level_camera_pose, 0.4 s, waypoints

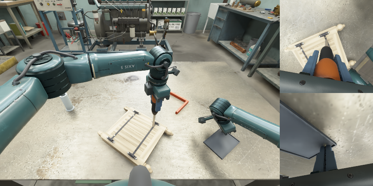R 427 564 363, 50 87 5, -9 0 100, 2. L 66 389 373, 2 100 1, 33 1 -94, 37. Base. Head 0 41. Camera 582, 0 66 75, 100 0 0
R607641341550587505491500600002 L516597343502600501533501406037 B500500500 E500500

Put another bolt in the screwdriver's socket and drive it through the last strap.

R607636341550587505490499600000 L516599343502600501532500405027 B500499501
